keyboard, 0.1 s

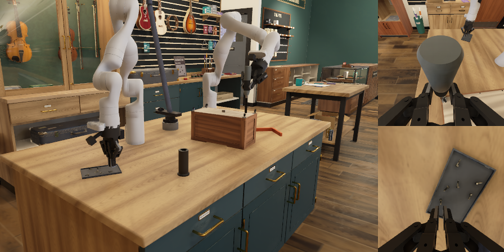R -300 415 1097, -1 100 0, -73 -1 68, 8. L 278 147 1394, -49 64 -59, -77 1 64, 30. Camera 464, 0 24 97, 100 -1 0

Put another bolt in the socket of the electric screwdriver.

R> f2 L> f2 x30
